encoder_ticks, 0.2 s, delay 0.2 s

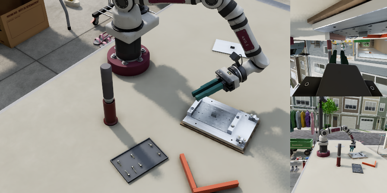R joints -19 72 72 -89 125 -62, 357 -60 80, -41 -88 -25, 88 -45 12, 12. Camera 716 -784 821, -45 57 -69, 77 63 1
1837,2872,2868,1030,3471,1342,12

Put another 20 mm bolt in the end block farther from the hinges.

2015,2731,2948,1206,3256,1541,12
